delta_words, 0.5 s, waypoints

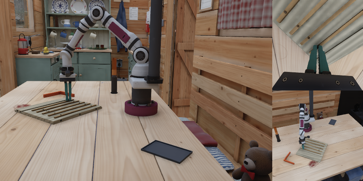R -368 355 1340, 0 100 0, -98 0 -19, 5. Camera 1149, 1 22 98, 100 -2 0

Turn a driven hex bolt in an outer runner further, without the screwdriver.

R down 8 ccw 2 close 5
